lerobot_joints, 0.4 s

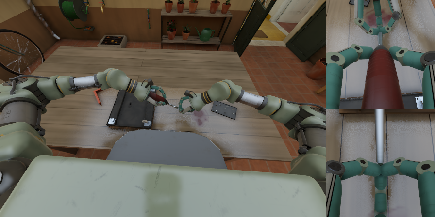R joints 60 47 -79 112 -105 58 -111, 427 -69 839, -1 68 -73, 86 -37 -35, 0, tips 0 -8 132, 7 4 132, -6 4 131. L joints 72 49 -89 115 -83 41 -120, 426 32 916, -1 -83 -56, -92 -21 32, 26, tips 0 22 145, 17 -10 145, -18 -10 145. Torso joints 349. Base. Camera 95 5 1369, 53 4 -85, 7 -100 0
{"right_j1.pos": 59.7, "right_j2.pos": 47.3, "right_j3.pos": -79.1, "right_j4.pos": 112.0, "right_j5.pos": -104.8, "right_j6.pos": 58.0, "right_j7.pos": -111.3, "right_grip.pos": 0, "right_thumb_x.pos": 0.0, "right_thumb_y.pos": -7.9, "right_thumb_z.pos": 131.9, "right_index_x.pos": 7.1, "right_index_y.pos": 3.9, "right_index_z.pos": 132.1, "right_middle_x.pos": -6.1, "right_middle_y.pos": 3.7, "right_middle_z.pos": 131.4, "left_j1.pos": 71.6, "left_j2.pos": 48.5, "left_j3.pos": -88.9, "left_j4.pos": 115.2, "left_j5.pos": -83.1, "left_j6.pos": 40.7, "left_j7.pos": -120.3, "left_grip.pos": 18, "left_thumb_x.pos": 0.0, "left_thumb_y.pos": 22.1, "left_thumb_z.pos": 144.7, "left_index_x.pos": 17.5, "left_index_y.pos": -10.0, "left_index_z.pos": 144.8, "left_middle_x.pos": -17.8, "left_middle_y.pos": -10.2, "left_middle_z.pos": 144.6, "t1.pos": 348.5, "forward.pos": 0.0, "left.pos": 0.0, "turn_left.pos": 0.0}

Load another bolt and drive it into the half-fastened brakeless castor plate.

{"right_j1.pos": 59.7, "right_j2.pos": 47.0, "right_j3.pos": -79.1, "right_j4.pos": 112.0, "right_j5.pos": -105.1, "right_j6.pos": 57.9, "right_j7.pos": -111.0, "right_grip.pos": 0, "right_thumb_x.pos": 0.0, "right_thumb_y.pos": -5.4, "right_thumb_z.pos": 130.4, "right_index_x.pos": 3.3, "right_index_y.pos": 1.8, "right_index_z.pos": 129.5, "right_middle_x.pos": -3.4, "right_middle_y.pos": 2.6, "right_middle_z.pos": 129.8, "left_j1.pos": 71.8, "left_j2.pos": 48.6, "left_j3.pos": -89.0, "left_j4.pos": 115.3, "left_j5.pos": -83.2, "left_j6.pos": 40.8, "left_j7.pos": -120.2, "left_grip.pos": 8, "left_thumb_x.pos": 1.0, "left_thumb_y.pos": -1.9, "left_thumb_z.pos": 131.7, "left_index_x.pos": -7.5, "left_index_y.pos": 10.9, "left_index_z.pos": 124.9, "left_middle_x.pos": 6.2, "left_middle_y.pos": 1.7, "left_middle_z.pos": 130.5, "t1.pos": 348.6, "forward.pos": 0.0, "left.pos": 0.0, "turn_left.pos": 0.0}
